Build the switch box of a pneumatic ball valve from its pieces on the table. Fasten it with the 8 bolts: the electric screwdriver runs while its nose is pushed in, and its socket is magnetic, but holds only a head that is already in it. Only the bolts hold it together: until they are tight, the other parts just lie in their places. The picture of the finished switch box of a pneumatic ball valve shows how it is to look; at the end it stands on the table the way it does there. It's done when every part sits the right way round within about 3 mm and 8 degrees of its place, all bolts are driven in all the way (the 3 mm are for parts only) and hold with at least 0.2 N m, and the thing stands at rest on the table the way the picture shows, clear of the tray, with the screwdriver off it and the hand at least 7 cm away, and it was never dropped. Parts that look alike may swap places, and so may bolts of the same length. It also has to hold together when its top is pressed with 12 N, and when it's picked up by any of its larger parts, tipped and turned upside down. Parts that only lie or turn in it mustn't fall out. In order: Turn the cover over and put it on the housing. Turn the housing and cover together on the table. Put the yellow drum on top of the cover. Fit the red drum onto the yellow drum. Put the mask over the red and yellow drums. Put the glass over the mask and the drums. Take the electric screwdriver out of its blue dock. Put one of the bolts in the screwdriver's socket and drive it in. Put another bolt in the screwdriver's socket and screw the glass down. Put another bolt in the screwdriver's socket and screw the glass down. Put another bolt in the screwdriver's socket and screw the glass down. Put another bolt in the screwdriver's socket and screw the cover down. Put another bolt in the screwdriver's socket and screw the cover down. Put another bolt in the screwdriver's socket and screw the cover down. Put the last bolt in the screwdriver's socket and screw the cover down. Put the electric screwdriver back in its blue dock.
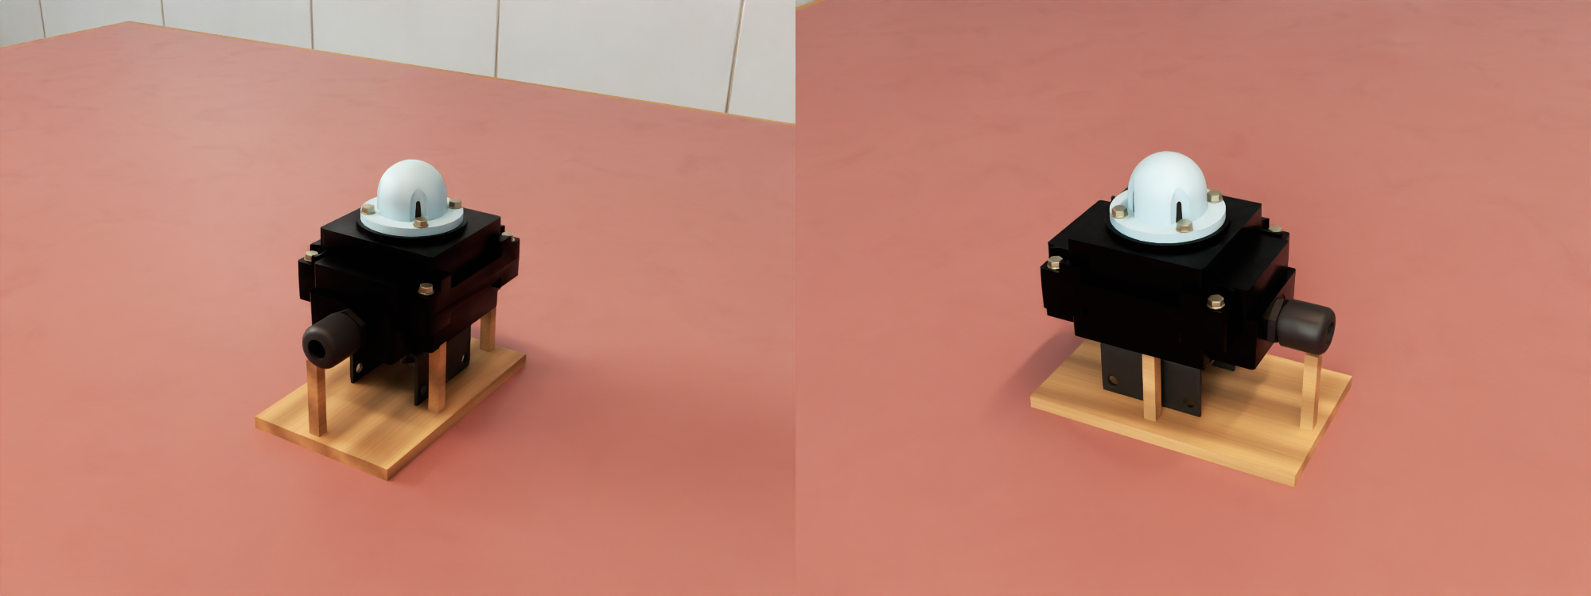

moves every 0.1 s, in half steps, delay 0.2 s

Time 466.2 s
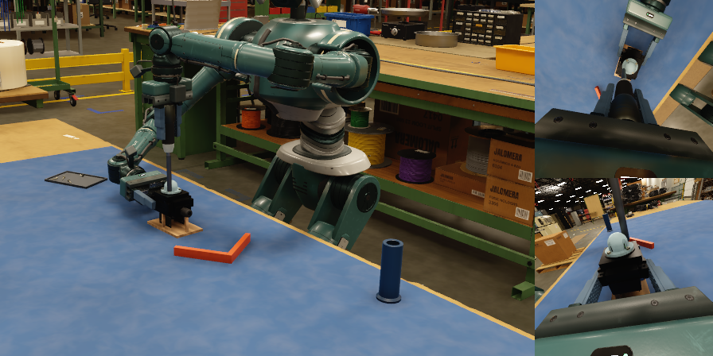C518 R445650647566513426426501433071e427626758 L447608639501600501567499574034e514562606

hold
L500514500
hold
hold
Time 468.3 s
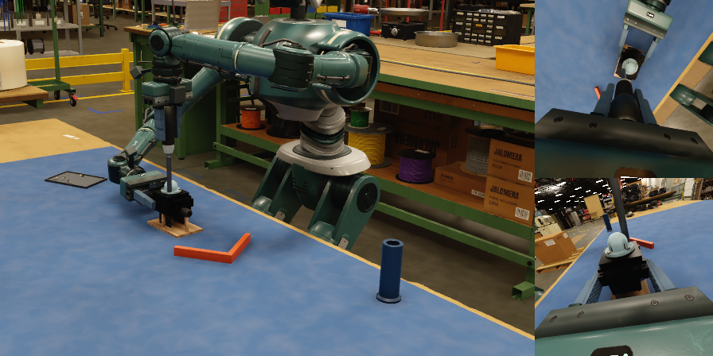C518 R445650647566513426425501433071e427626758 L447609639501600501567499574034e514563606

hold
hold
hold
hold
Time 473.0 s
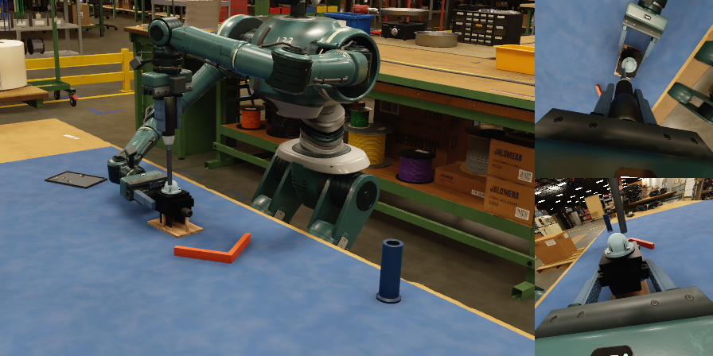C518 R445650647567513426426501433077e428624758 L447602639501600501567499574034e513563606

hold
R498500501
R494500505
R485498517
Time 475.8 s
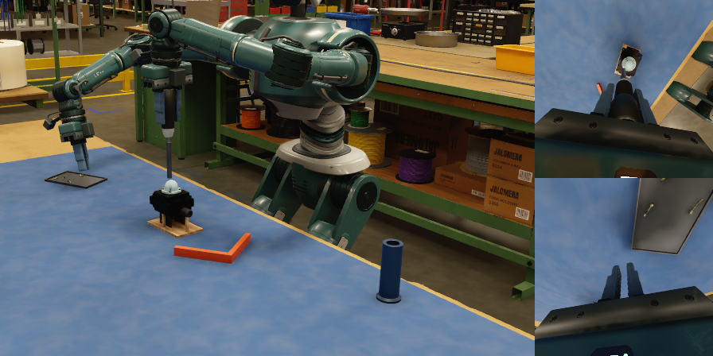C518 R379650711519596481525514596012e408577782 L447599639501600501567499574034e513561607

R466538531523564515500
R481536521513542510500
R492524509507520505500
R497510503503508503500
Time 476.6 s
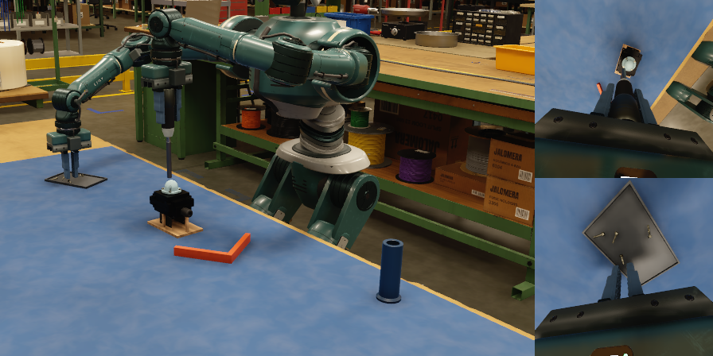C518 R368659721499600500580501560012e407577779 L447599639501600501567499574034e513560607

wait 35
R497502505
R492504509499498498500
R485508517
R481514521500498500500
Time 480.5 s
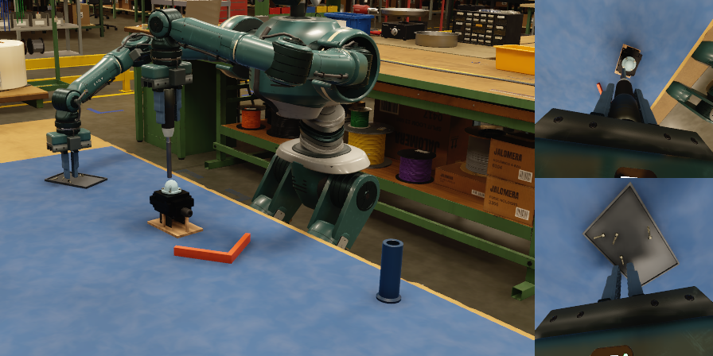C518 R367659722499600500580501561012e407577779 L447599639501600501567499574034e513560607

R484518518500498500500
R490518510500498500500
R495514504500498500500
R498508501
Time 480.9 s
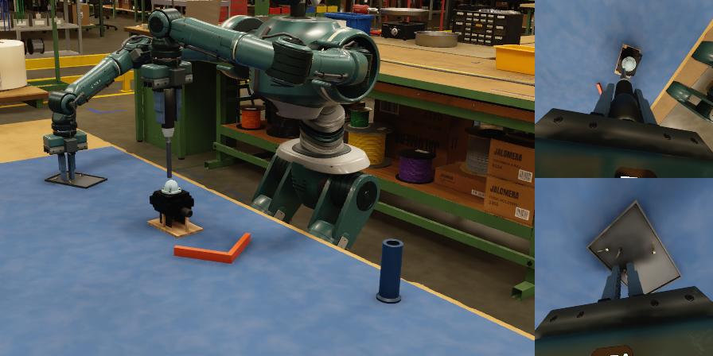C518 R364662726500600500579500562012e408578779 L447599639501600501567499574034e513560607

R500504500
R500504500500500500488
hold
hold
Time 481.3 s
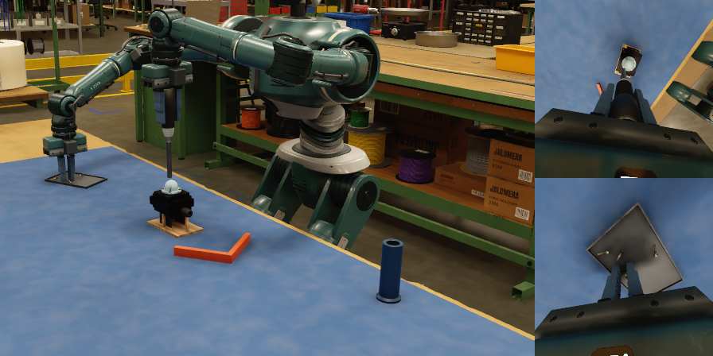C518 R364663726500600500578500562012e408579779 L447599639501600501567499574034e513560607

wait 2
R501504502
R501502504
R505502509
R507502512
R507504512
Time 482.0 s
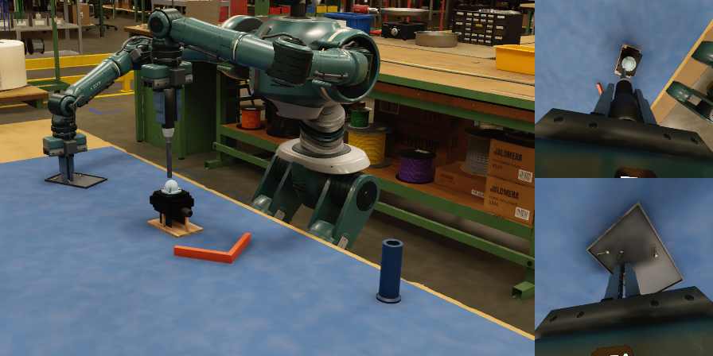C518 R364663726500600500578500562006e408579779 L447599639501600501567499574034e513560607

R505504509500500500514
R504504507502500499506
hold
hold
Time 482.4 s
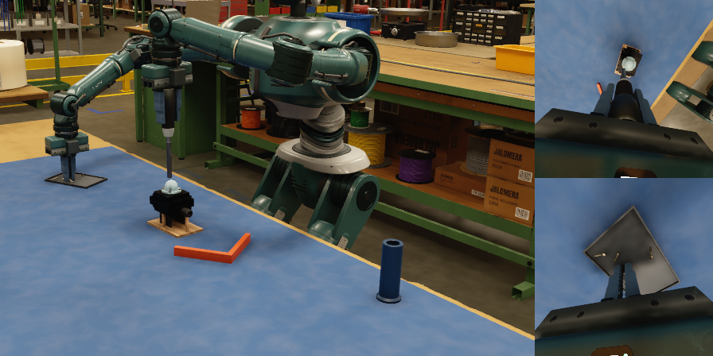C518 R365663727499600499578501563006e408579781 L447599639501600501567499574034e513560607

hold
R503502503
R503498503
R506490498
R511480486
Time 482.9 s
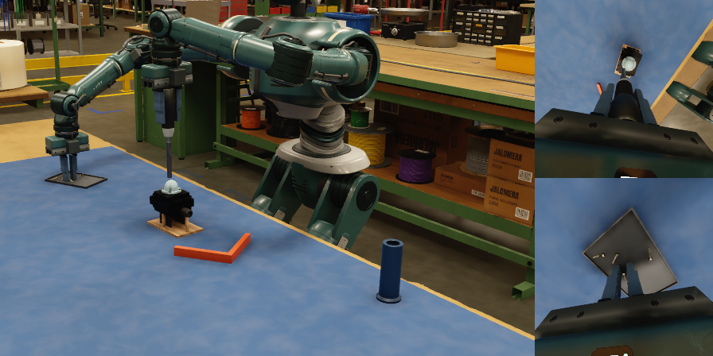C518 R365663728500600500578500563012e408579781 L447599639501600501567499574034e513560607

R515478480
R513484481
R508490488
R505496493
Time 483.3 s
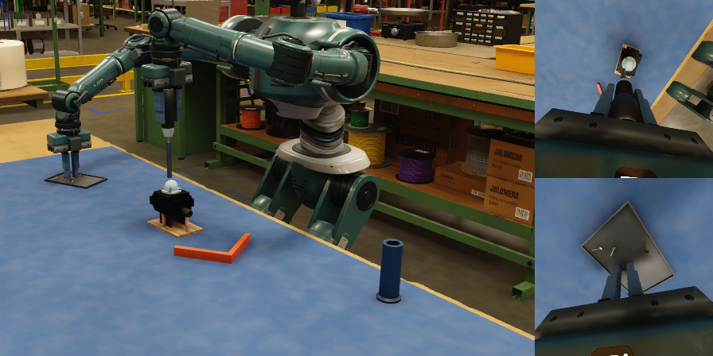C518 R367660726500600500578500562012e408577782 L447599639501600501567499574034e513560607

hold
R500500500500500500497
hold
hold
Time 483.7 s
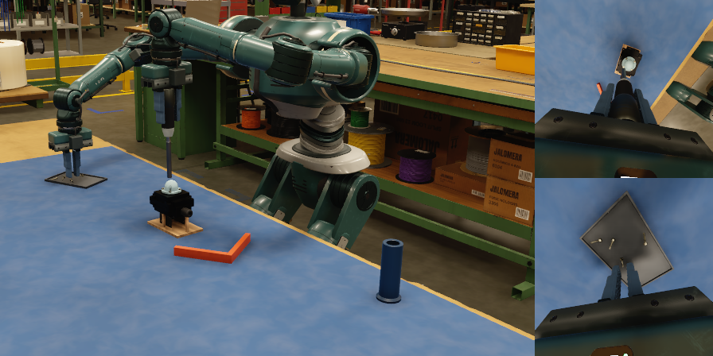C518 R368659724500600500578500562012e408577781 L447599639501600501567499574034e513560607

hold
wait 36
R500504500
R499510498
R499516498498502501500
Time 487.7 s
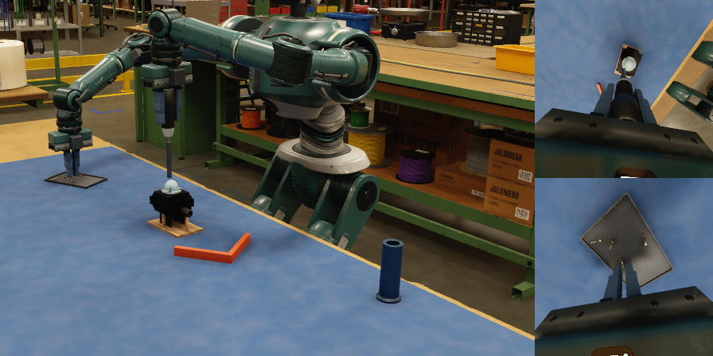C518 R368659724500600500578500562008e408577781 L447599639501600501567499574034e513560607

R500518500
R500514500
R500510500
hold
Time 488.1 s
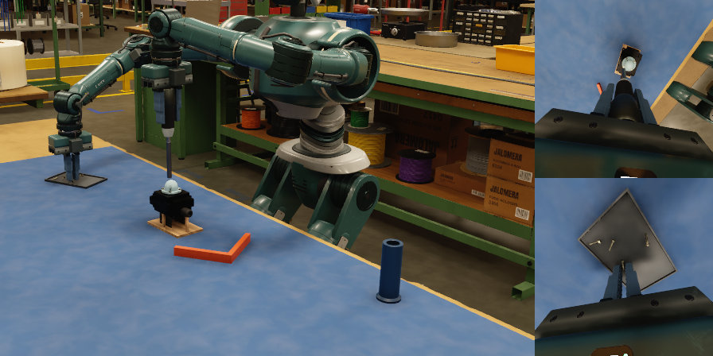C518 R368662724499600500579501562008e408578781 L447599639501600501567499574034e513560607

R500502500500500500503
R500500500500500500503
R500500500500500500496
hold
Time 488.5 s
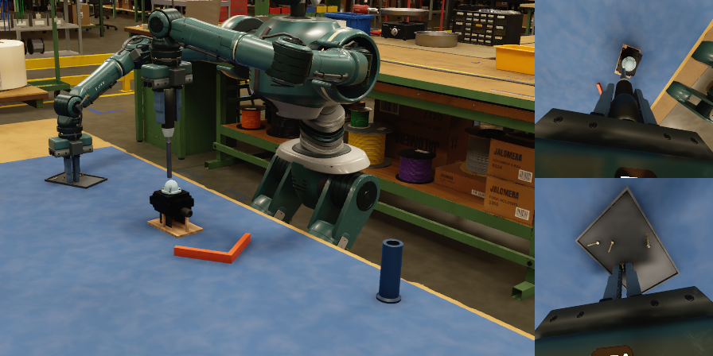C518 R368663724499600500579501562011e408579780 L447599639501600501567499574034e513560607

hold
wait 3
R498500501
hold
R498500504
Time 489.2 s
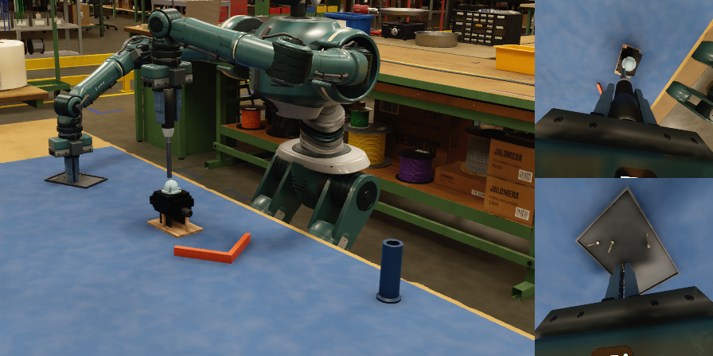C518 R368663724499600500579501562004e408579780 L447599639501600501567499574034e513560607

R498502504
hold
R498504501
R497504500500500500495
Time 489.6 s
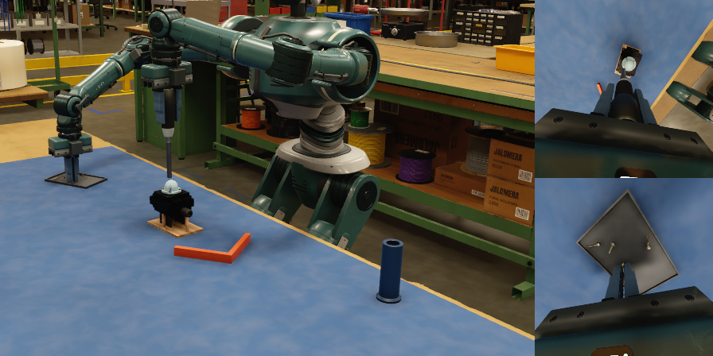C518 R368663725499600499579501562005e408579781 L447599639501600501567499574034e513560607

hold
hold
hold
hold
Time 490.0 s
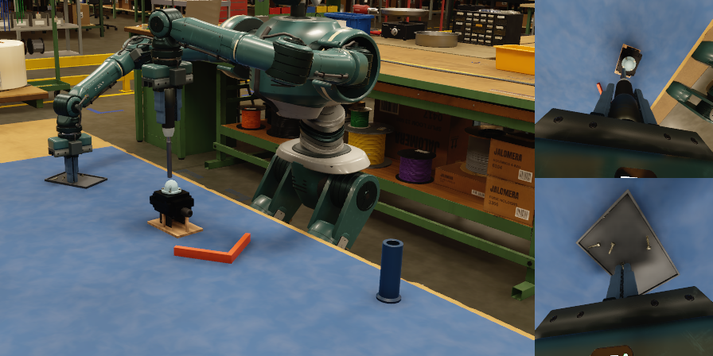C518 R367663725500600499579501562002e408579780 L447599639501600501567499574034e513560607

R500500500
R502494499
R505478493497490497500
R511460486493476495500
R525454474487454490500 L501498502498498501500
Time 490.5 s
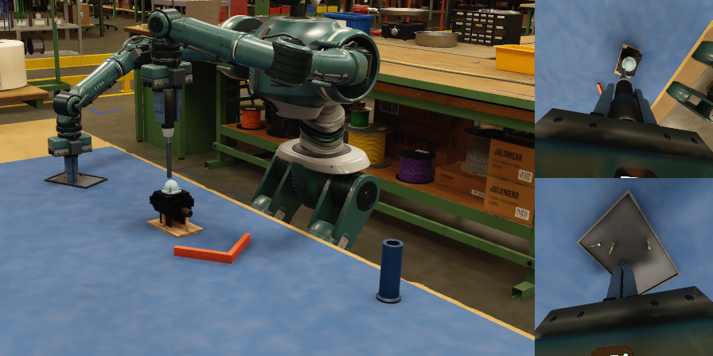C518 R367663724500600499578501562002e408579781 L447599639501600501567498574034e513560607

R538456461479432484500 L498498504498494501500
R549464450470416483500 L495496509500482500500
R557476443465412485500 L491496515500466500500
R561482442457412489500 L488496520500450500500
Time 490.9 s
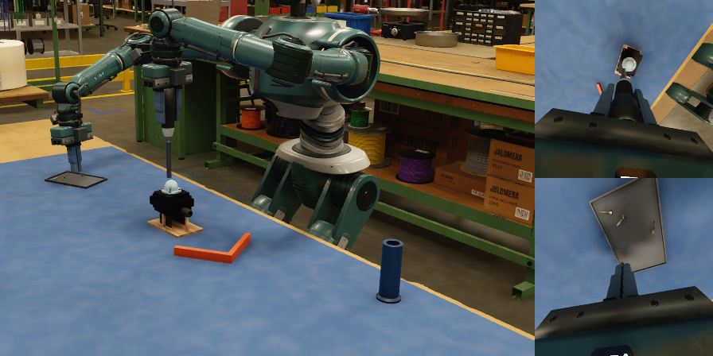C518 R373653718510599489549504587002e408577783 L446599639500600501564499576034e513560607

R564482443454414491500e499512496 L485494525500440500500
R564484443449416495500 L483494527500436500500
R564486443446420497500 L480494526500436500500
R564488443440424500500 L479494528500434500500
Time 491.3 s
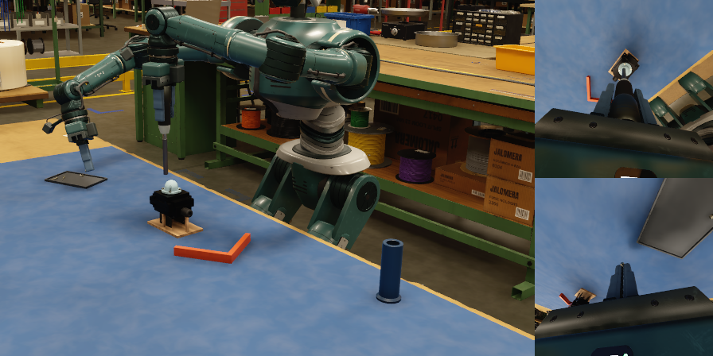C518 R386649706530591472490532594002e408579782 L444598644501600501532499595034e510559609

R563492444436428503500 L479496528500434500500
R560494444434434507500 L482496528500434500500
R560492441431438510500 L482496528500434500500
R559490442426444514500 L482498528498434501500
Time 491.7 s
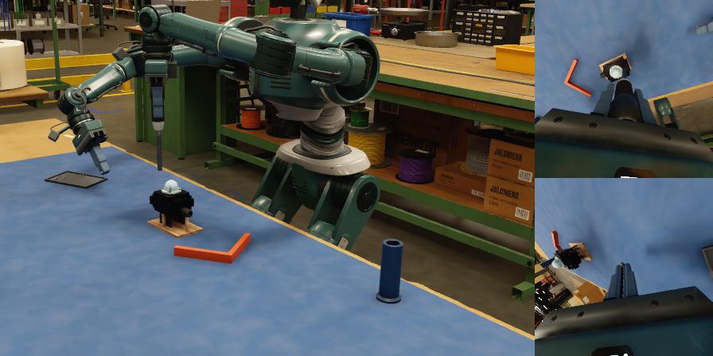C518 R400647694549576457447565554002e409585780 L440598649501600501485499599034e505557614

R558492445425452515500 L482500528498434501500
R560492444423458519500 L482500528500434500500
R557492440422464522500 L483502527500434500500
R555492445421470523500 L485506525500434500500
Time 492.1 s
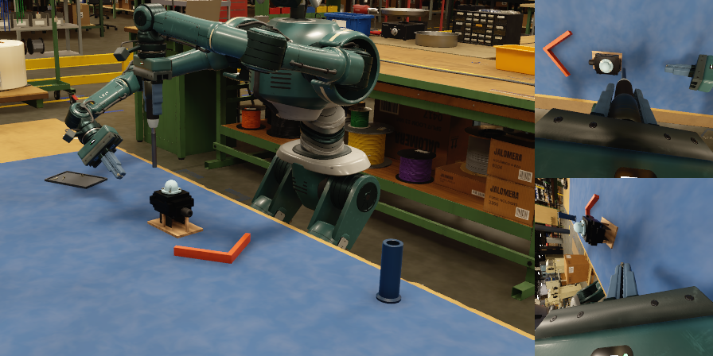C518 R412645682562555443430571491002e411595778 L436598655500600500440500580034e500555618

R557492446418474526500 L485510525500434500500
R555492450422484528500 L487516519500440500500
R550494451427490528500e535556482 L492520512498448501500
R541498459442494524500 L496522508501462502500
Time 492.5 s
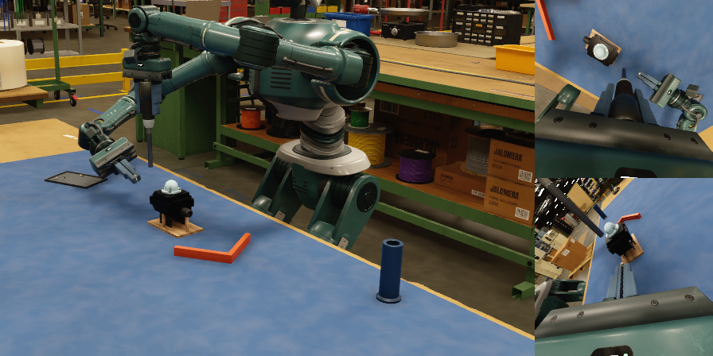C518 R424644670567530432426537443002e415608774 L433599661501600500410501543034e496555623

R526500471461498516500 L498520504501480502500
R514502486479500509500 L500516500500492500500
L500508500
L500502500
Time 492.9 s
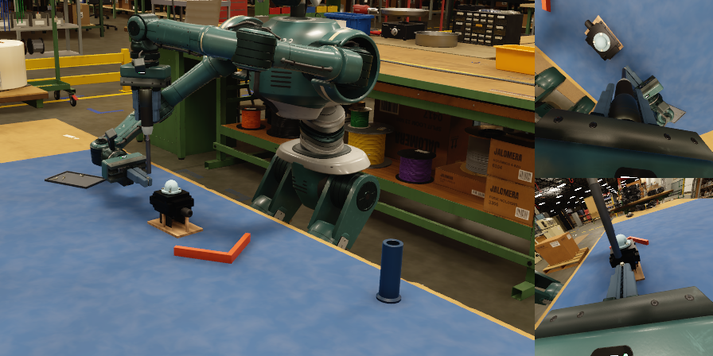C518 R431643662566513426425503433002e422618771 L432604662500600500402500521034e495556624

R500500500 L500500500
hold
hold
hold
hold
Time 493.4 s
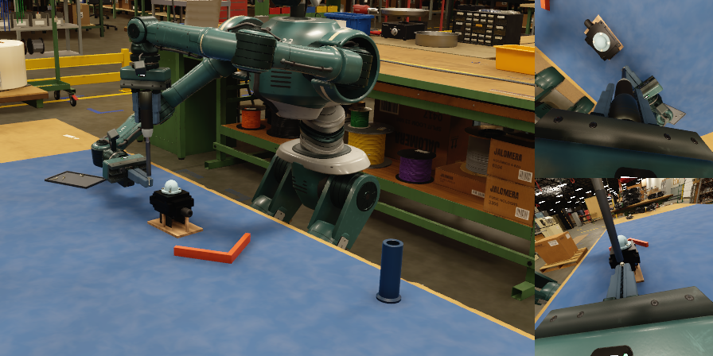C518 R432643662566513426426501433002e422619770 L432605662500600500402500521034e495556624

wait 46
L500500500
L497504500
L497508500
L499508498
L502504499500514500500
L503502497500534500500
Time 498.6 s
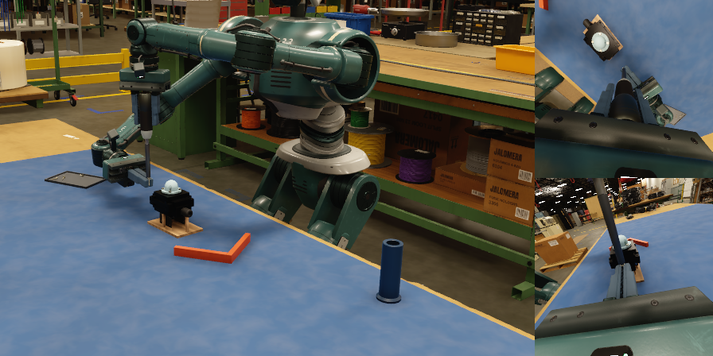C518 R432643662566513426426501433002e422619770 L432607662500600500402500521034e495557624

R500498500499500498500 L504500499500558500500
L502500499500580500500
L500500500500592500500
L498500501500594500500
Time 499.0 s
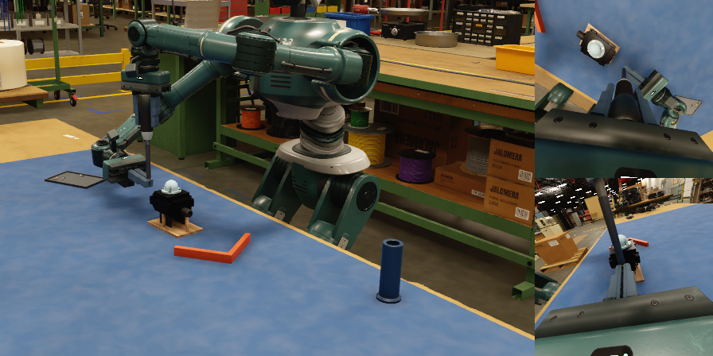C518 R432644662566512426426501433002e422619770 L432607661500600500413500550034e495558623

L500500503500596500500
L503500503500596500500
L503498500502594499500
L500498497503596500500
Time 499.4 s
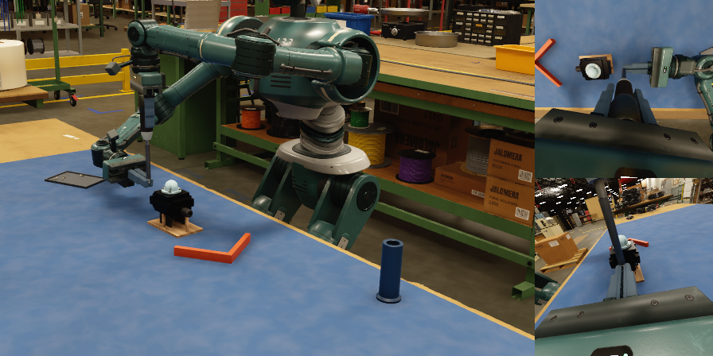C518 R432643662566512426426501433002e422619770 L431607661500600500465500594034e495559623

L500498497502594499500
L500500500502590499500
L501500502502578499500
L501500502502564499500
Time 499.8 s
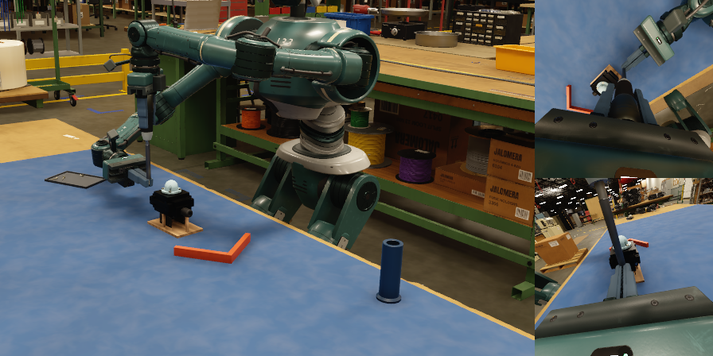C518 R432643662566512426426501433001e422619770 L431607661501600501532499595034e495561623

L502500499502542499500
L500498500502518499500
hold
L501498502
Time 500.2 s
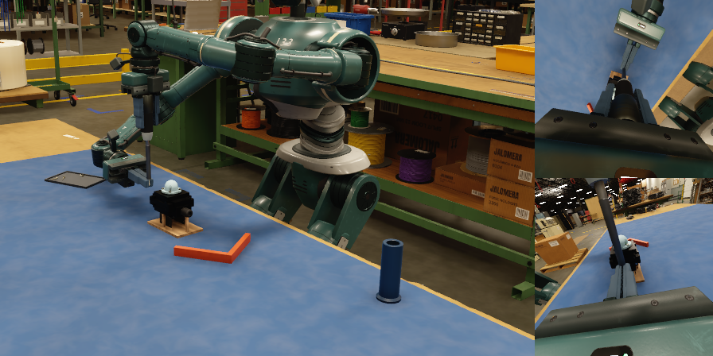C518 R432644662566512426426501433001e422619770 L431607662501600501567499575034e495562622

hold
hold
hold
hold
hold
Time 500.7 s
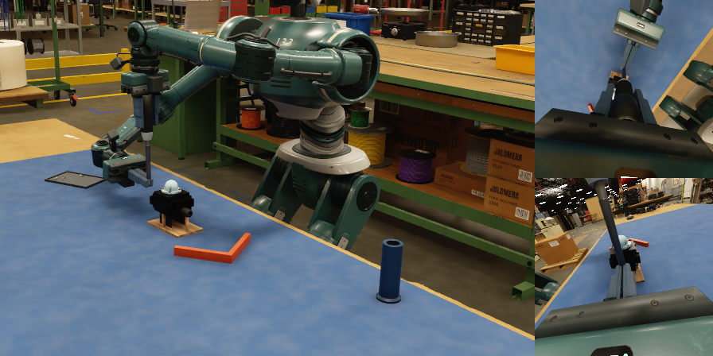C518 R432643662566512426426501433001e422619770 L431607662501600501567499574034e495562622

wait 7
R500500500500500500540
R500500500500500500540
R500500500500500500540
R500500500500500500540
R500500500500500500540
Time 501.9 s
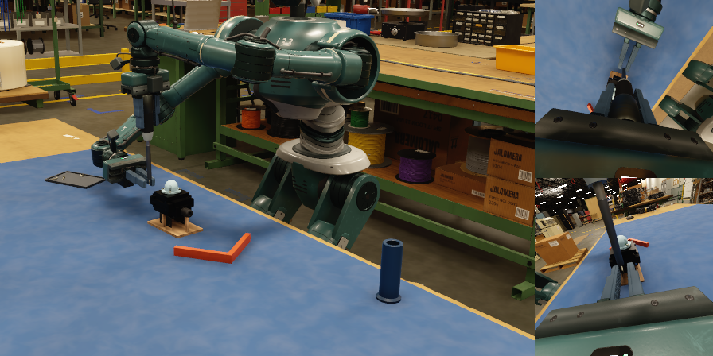C518 R432643662566512426426501433018e422619770 L431607662502600501567498574034e495562623

R500500500500500500540
R500500500500500500540
R501500502500500500534
hold
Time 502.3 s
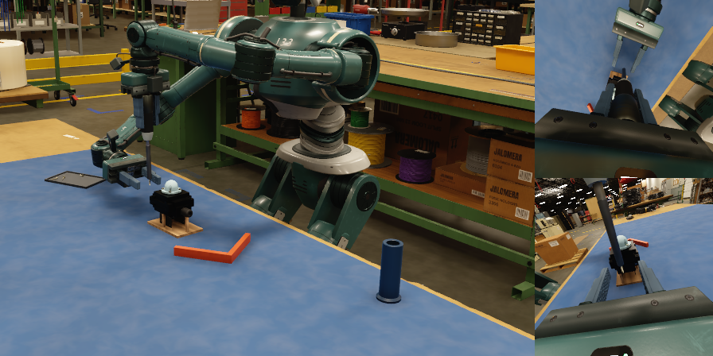C518 R432643662566512426426501433054e422619770 L431607662502600501567498574034e495562623

hold
hold
hold
L500496500
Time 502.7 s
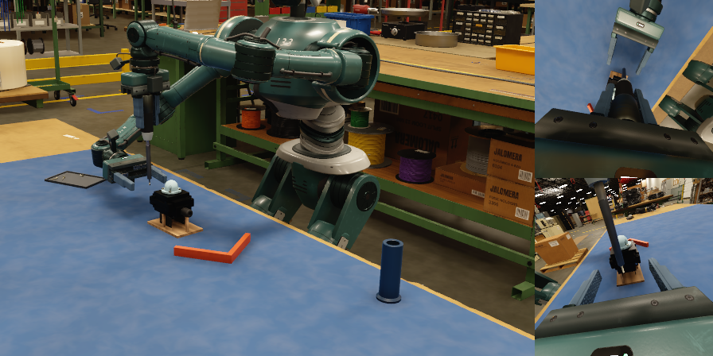C518 R432643662566512426426501433083e422619770 L431607662502600501567498574034e495562623

L499490498
R500502497 L502480493
R502502496 L506468482
R506504492 L512468467
R511508488 L517476448
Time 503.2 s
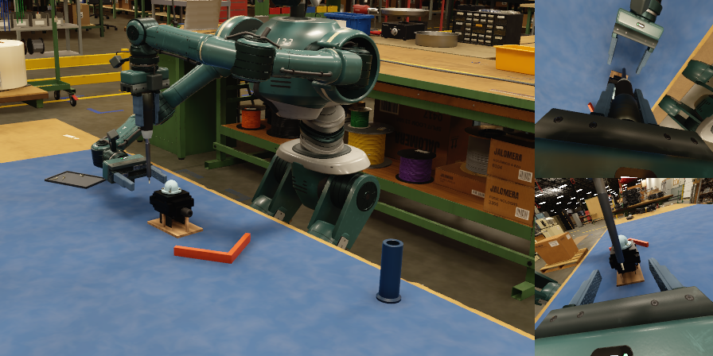C518 R432644662566512426426502433083e422619770 L431605661502600501567498574034e495561622

R515512483 L518492439
R516514479501500502500 L516512443500500503500
R519516476 L511526457
R524516475 L508530475
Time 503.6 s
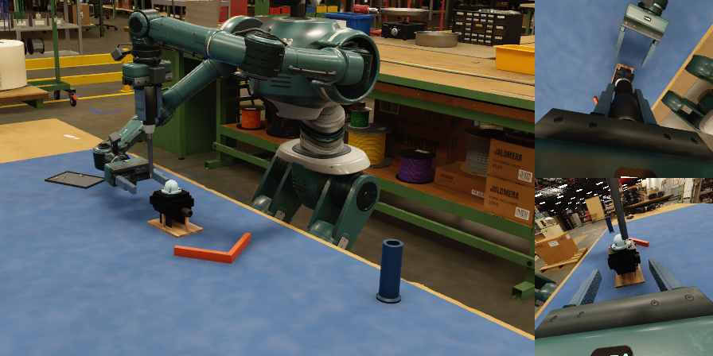C518 R434645659566512426426501433083e423620768 L434601651501600501567498575034e500559617

R527516473 L504524492
R527512470 L502516499
R530510468 L500506500
R532508469 L500502500
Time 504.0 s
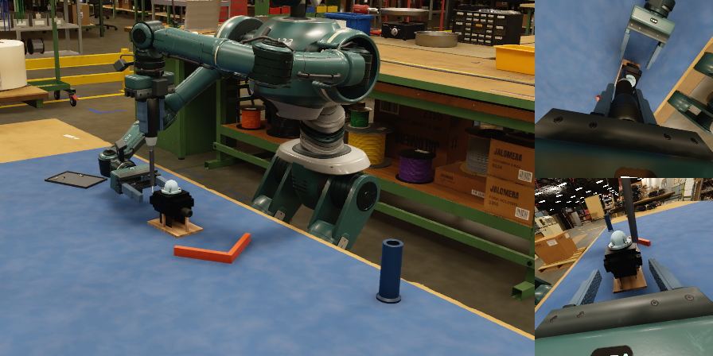C518 R439649654566513426426501433083e425623764 L436607645500600501567499574034e504562613

R525506474
R516502485
R505500493
hold
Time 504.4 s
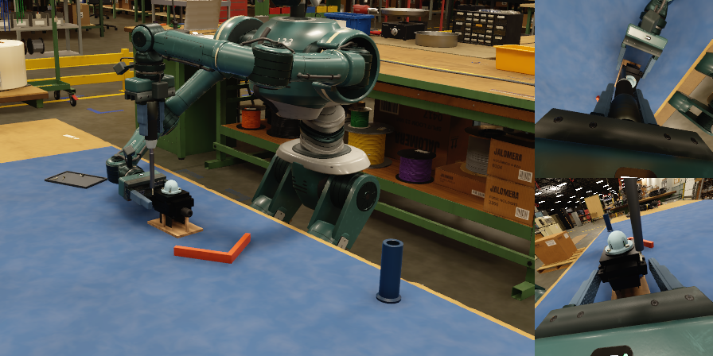C518 R445650648567513426426501433083e427625758 L436608645500600501567499574034e504563613

hold
R500500500500498500460
R500500500500498500460
R500500500500500500460
